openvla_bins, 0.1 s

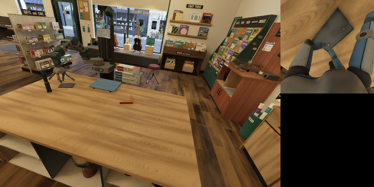R -865 -144 1293, -10 85 51, 10 52 -85, 18, tips 0 -18 157, 124 0 139, 0 19 158, -124 0 138. Base. Camera 695, 10 -85 -51

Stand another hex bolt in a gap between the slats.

119 130 130 129 132 132 29 128 128 128 128 128 128 128 128 128 128 128 128 128 128 128
